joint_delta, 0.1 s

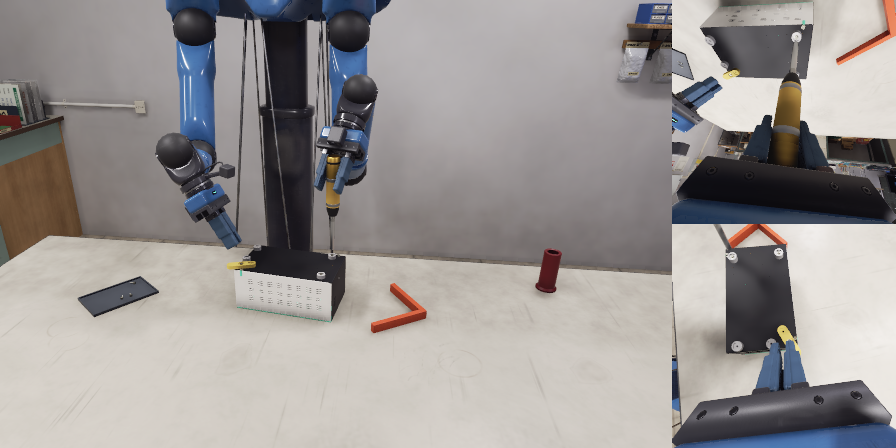R joints -14 22 94 30 -98 115, 564 15 151, 12 53 -84, 99 -8 10, 8. L joints 10 11 134 20 -108 -18, 529 221 277, 59 -23 -78, 35 94 -1, 34. Torso joints 657. Base. Camera 1505 341 609, -91 -10 -39, -11 99 1

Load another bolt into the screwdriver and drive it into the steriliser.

R528476555428479558501 L500500502500498500490 B500500500
